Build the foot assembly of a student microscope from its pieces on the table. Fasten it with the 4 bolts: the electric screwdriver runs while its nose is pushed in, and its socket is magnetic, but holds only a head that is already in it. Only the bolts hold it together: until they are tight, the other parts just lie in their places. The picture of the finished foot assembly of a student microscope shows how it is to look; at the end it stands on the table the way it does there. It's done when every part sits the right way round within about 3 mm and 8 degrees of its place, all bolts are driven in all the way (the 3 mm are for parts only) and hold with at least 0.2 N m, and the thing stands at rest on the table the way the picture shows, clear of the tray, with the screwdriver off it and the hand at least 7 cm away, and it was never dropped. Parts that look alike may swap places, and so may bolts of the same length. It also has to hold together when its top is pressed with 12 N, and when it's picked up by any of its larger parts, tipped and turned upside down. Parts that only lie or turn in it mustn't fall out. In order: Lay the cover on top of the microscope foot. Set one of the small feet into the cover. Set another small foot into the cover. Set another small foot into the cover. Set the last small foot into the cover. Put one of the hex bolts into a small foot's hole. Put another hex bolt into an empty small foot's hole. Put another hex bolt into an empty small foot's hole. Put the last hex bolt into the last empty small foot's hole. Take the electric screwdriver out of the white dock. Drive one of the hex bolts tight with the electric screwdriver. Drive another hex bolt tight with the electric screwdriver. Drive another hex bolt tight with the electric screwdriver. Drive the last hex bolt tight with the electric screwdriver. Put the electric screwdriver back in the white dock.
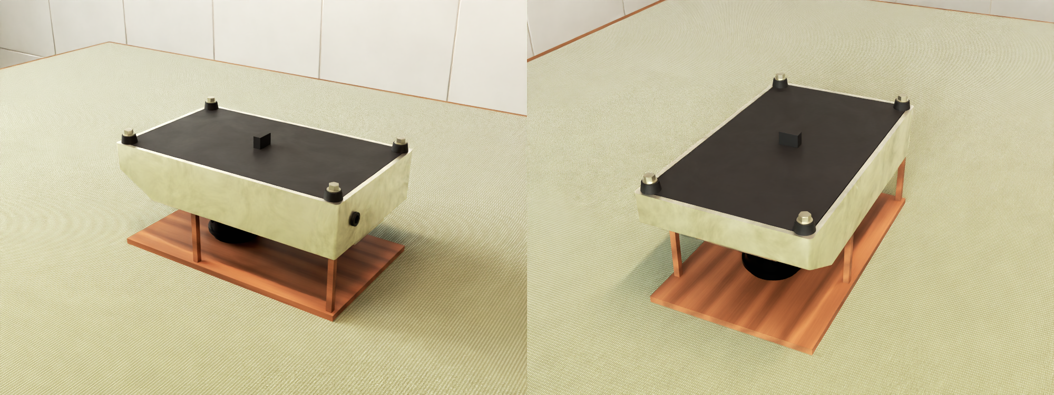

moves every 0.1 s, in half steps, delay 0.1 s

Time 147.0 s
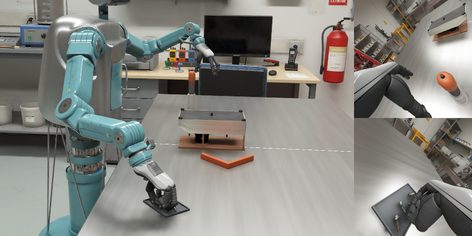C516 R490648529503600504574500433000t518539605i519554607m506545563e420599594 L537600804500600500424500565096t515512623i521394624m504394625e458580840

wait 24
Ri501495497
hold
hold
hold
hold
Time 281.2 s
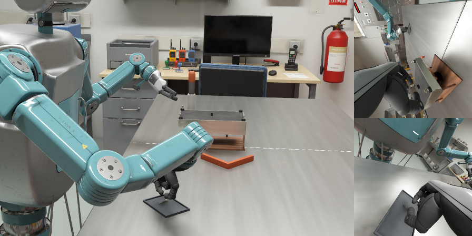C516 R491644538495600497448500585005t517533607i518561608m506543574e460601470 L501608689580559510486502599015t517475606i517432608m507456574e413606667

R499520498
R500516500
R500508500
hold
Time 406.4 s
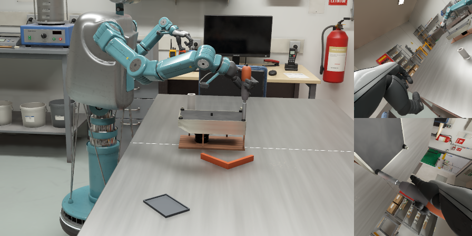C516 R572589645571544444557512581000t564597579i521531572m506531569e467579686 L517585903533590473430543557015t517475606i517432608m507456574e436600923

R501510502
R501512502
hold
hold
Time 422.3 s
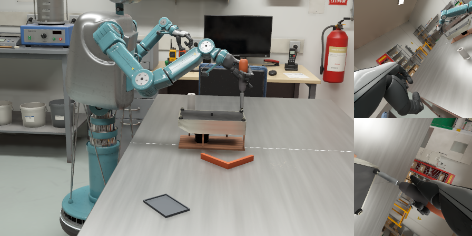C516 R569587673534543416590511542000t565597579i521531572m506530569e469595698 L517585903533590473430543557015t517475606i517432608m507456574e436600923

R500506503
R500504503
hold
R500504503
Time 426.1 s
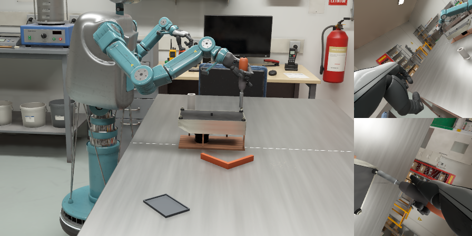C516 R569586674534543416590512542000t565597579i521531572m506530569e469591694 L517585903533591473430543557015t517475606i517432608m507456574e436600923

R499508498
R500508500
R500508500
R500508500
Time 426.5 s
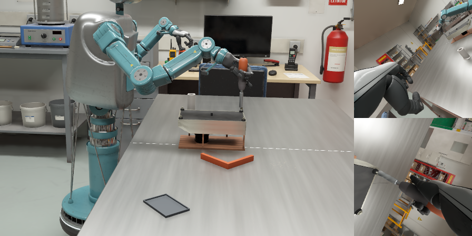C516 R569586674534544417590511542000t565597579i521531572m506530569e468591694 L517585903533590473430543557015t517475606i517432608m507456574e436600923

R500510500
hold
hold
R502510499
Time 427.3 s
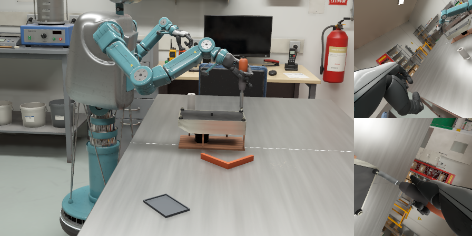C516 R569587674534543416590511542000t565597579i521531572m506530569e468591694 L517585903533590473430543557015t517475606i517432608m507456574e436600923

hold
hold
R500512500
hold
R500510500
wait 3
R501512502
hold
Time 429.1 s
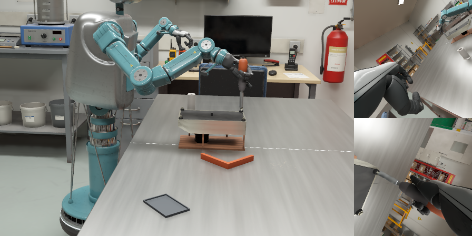C516 R569587674534543416590511542000t564597579i521531572m506530569e468592694 L517585903533590473430543557015t517475606i517432608m507456574e436600923

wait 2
Re496494491
R501508502
R500506500
R501504502
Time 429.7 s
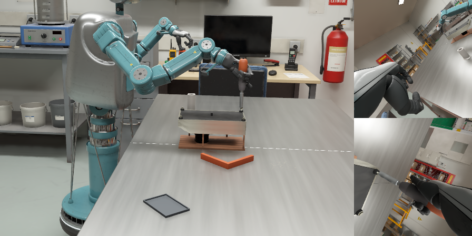C516 R569587674534543416590511542000t564597579i521531572m506530569e468590693 L517585903533590473430543557015t517475606i517432608m507456574e436600923

R501504502
R501504502
R500504500
R498502501
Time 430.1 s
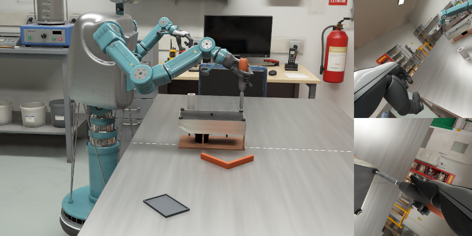C516 R569586674534543416590511542000t565597579i521531572m506530569e468590693 L517585903533590473430543557015t517475606i517432608m507456574e436600923

hold
hold
R501504502
hold
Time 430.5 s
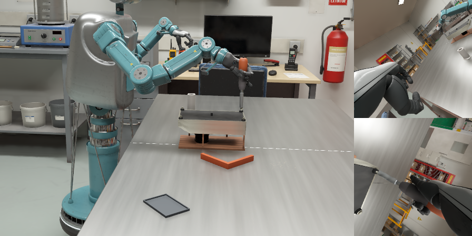C516 R569586674534543416590511542000t565597579i521531572m506530569e468590693 L517585903533590473430543557015t517475606i517432608m507456574e436600923

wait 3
R500502500
hold
hold
R500500503
hold
hold
R500500500
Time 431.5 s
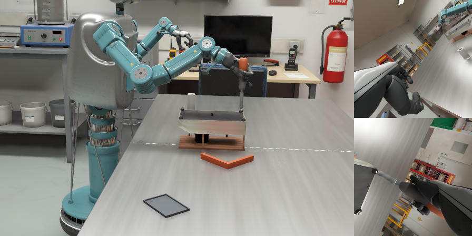C516 R569586674534543416590512542000t565597579i521531572m506530569e468590693 L517585903533591473430543557015t517475606i517432608m507456574e436600923

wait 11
R497500500
R496500501
R497500500
R500502497
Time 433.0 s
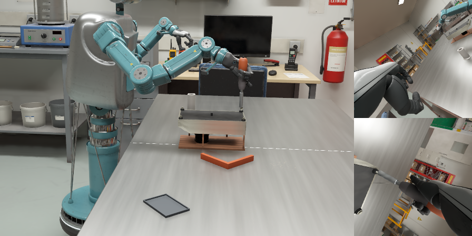C516 R569586674534543416590511542000t565597579i521531572m506530569e468590693 L517585903533591473430543557015t517475606i517432608m507456574e436600923

R502500496
R503500498
R504500499
R504500505
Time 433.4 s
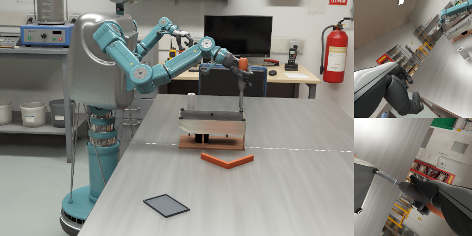C516 R569586674534543416590512542000t565597579i521531572m506530569e468590693 L517585903533591473430543557015t517475606i517432608m507456574e436600923

hold
R499500506
R498500504
R497500502
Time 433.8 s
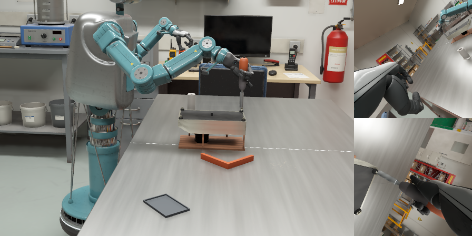C516 R569586674534543416590512542000t565597579i521531572m506530569e468590693 L517585903533591473430543557015t517475606i517432608m507456574e436600923

R496500498
R495500496
R498500497
R502500499
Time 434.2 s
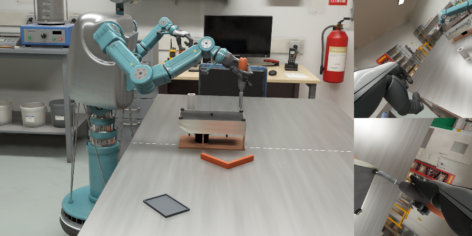C516 R568586674534543416590512542000t565597579i521531572m506530569e468590693 L517585903533591473430543557015t517475606i517432608m507456574e436600923

hold
hold
R502500499
hold
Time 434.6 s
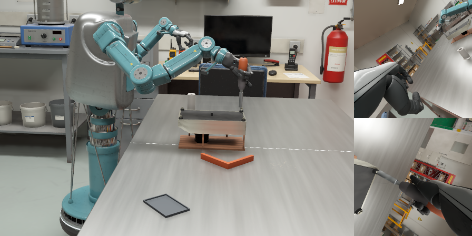C516 R569586674534543416590512542000t565597579i521531572m506530569e468590693 L517585903533591473430543557015t517475606i517432608m507456574e436600923

hold
hold
hold
R500502500
R500504500
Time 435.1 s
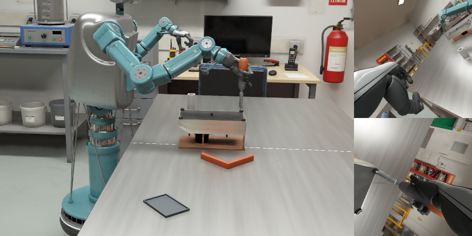C516 R569586674534543416590512542000t565597579i521531572m506530569e468590693 L517585903533591473430543557015t517475606i517432608m507456574e436600923

R500506500
R500508500
R500508500
R500508500
hold
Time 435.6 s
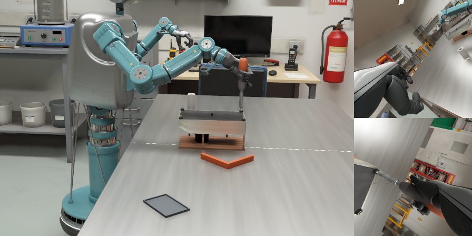C516 R569586674534544417590511542000t565597579i521531572m506530569e468590693 L517585903533590473430543557015t517475606i517432608m507456574e436600923

R500508500
hold
R500510500
hold
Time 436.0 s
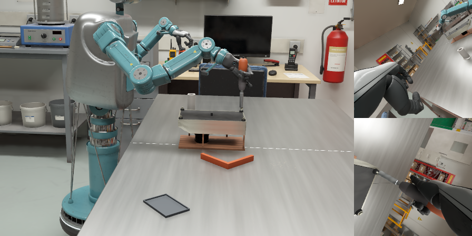C516 R569587674534544417590511542000t564597579i521531572m506530569e468590693 L517585903533590473430543557015t517475606i517432608m507456574e436600923

hold
hold
hold
hold
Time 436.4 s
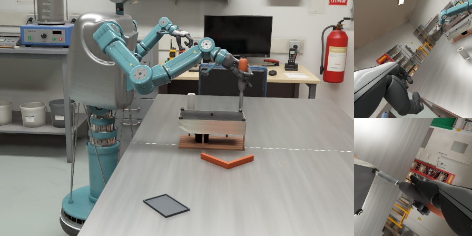C516 R569587674534543417590511542000t565597579i521531572m506530568e467590693 L517585903533590473430543557015t517475606i517432608m507456574e436600923

R501508502
hold
R501510502
hold
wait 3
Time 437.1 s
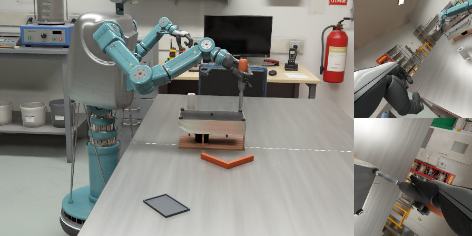C516 R569587674534544417590512542000t565597579i521531572m506530568e467590693 L517585903533590473430543557015t517475606i517432608m507456574e436600923

hold
hold
hold
hold
hold
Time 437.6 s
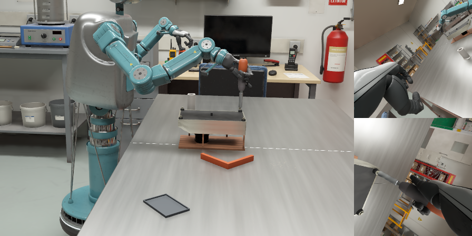C516 R569587674534544417590512542000t565597579i521531572m506530568e468590693 L517585903533590473430543557015t517475606i517432608m507456574e436600923

hold
hold
R502508499
hold
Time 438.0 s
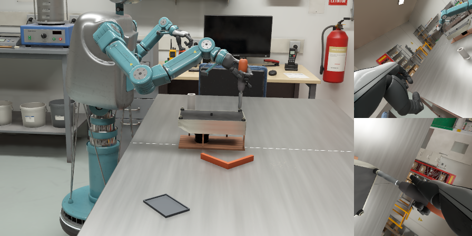C516 R569587674534544417590512543000t565596579i521531572m506530568e468590693 L517585903533590473430543557015t517475606i517432608m507456574e436600923

hold
hold
hold
hold
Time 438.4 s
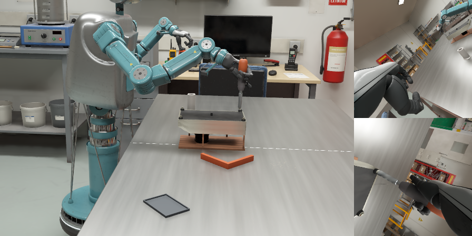C516 R569587674534545417590512543000t565597579i521531572m506530568e468590693 L517585903533590473430543557015t517475606i517432608m507456574e436600923

Re494498495
hold
R502504499
hold
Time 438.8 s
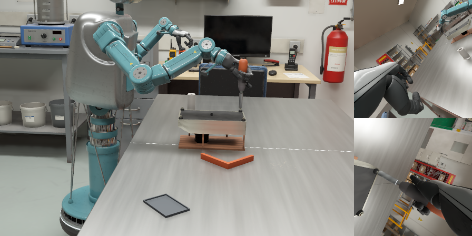C516 R569587674534544417590511543000t565597579i521531572m506530568e467590692 L517585903533590473430543557015t517475606i517432608m507456574e436600923

R499504498
R500502500
R500500500
hold
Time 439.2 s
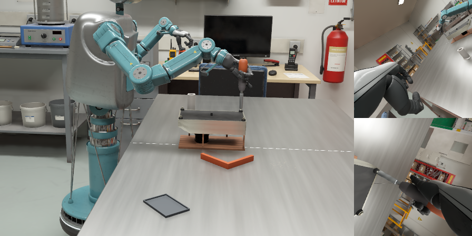C516 R569587674534544417590511542000t565597579i521531572m506530568e467590692 L517585903533591473430543557015t517475606i517432608m507456574e436600923

hold
R498500501
hold
hold
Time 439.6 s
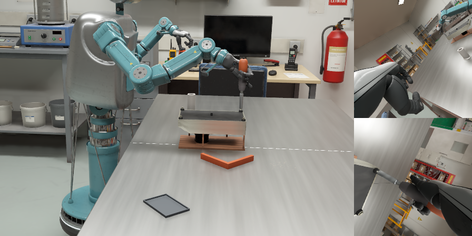C516 R569587674534543416590511542000t565597579i521531572m506530568e467590692 L517585903533591473430543557015t517475606i517432608m507456574e436600923

hold
hold
hold
R500500500
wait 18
R500500500
R500500497
R503500498
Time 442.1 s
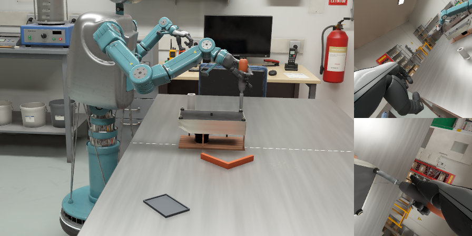C516 R569587674534543416590511542000t565597579i521531572m506530568e467590692 L517585903533591473430543557015t517475606i517432608m507456574e436600923

R503500500
hold
R500500503
R498500504
R496500505
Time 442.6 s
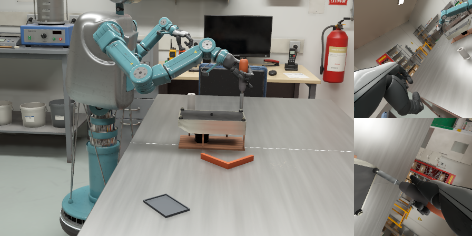C516 R569587674534543416590512542000t565597579i521531572m506530568e468589692 L517585903533591473430543557015t517475606i517432608m507456574e436600923

R495500504
R496502498
R498500497
R499500496
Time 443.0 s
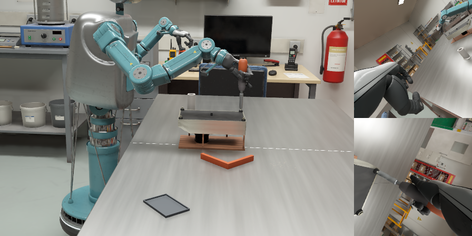C516 R569587674534543416590511542000t565597579i521531572m506530568e467590692 L517585903533591473430543557015t517475606i517432608m507456574e436600923

hold
R503500498
hold
R501500502
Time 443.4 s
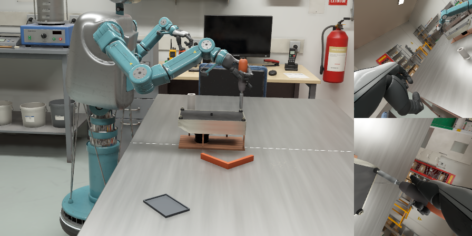C516 R569587674534543416590511542000t565597579i521531572m506530568e467590692 L517585903533591473430543557015t517475606i517432608m507456574e436600923

hold
R500500503
hold
hold
